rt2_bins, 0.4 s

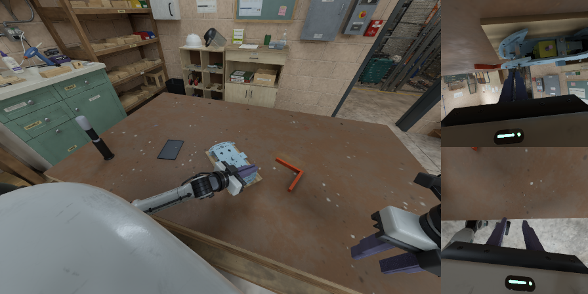R 386 -205 143, 0 0 -100, 9 -100 0, 44. L 550 144 64, 88 -36 -31, 38 93 0, 6. Base. Head 33 43. Camera 140 45 559, 61 40 -68, 54 -84 0

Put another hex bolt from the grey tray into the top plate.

0 128 128 128 128 128 128 167 126 126 127 128 128 128 255 128 128 128 128 128
